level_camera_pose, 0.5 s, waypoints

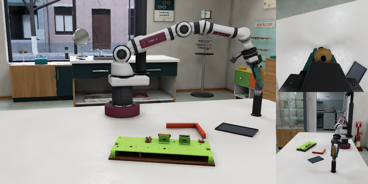R 577 231 1322, 37 93 -4, -13 0 -99, 35. Camera 385, 0 20 98, 100 -1 0
R644558580537593496487500401035

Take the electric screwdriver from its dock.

R643542581542591496488501401001
